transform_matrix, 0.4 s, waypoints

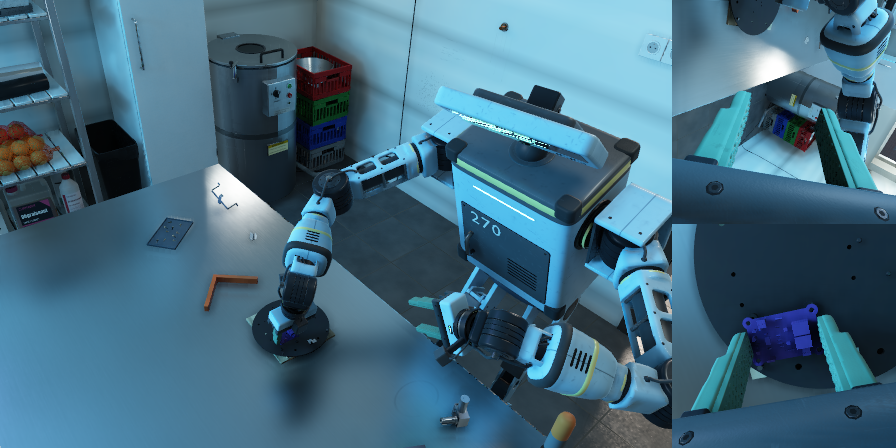R 584 -248 49, -1 -26 -97, -100 5 0, 52. L 469 62 308, 0 -86 -50, 1 -50 86, 51. Base. Camera 1127 525 1113, -53 -60 -60, -77 63 5
right matrix: -0.053 -0.999 -0.011 0.584 -0.965 0.054 -0.257 -0.248 0.257 -0.003 -0.966 0.049; gripper: 0.052
left matrix: 1.000 0.008 -0.002 0.469 0.002 -0.503 -0.864 0.062 -0.008 0.864 -0.503 0.308; gripper: 0.051
base: 0.000 0.000 0.000

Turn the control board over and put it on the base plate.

right matrix: -0.053 -0.999 -0.011 0.585 -0.965 0.054 -0.257 -0.248 0.257 -0.003 -0.966 0.040; gripper: 0.050
left matrix: 1.000 0.009 -0.001 0.469 0.003 -0.503 -0.864 0.062 -0.008 0.864 -0.503 0.308
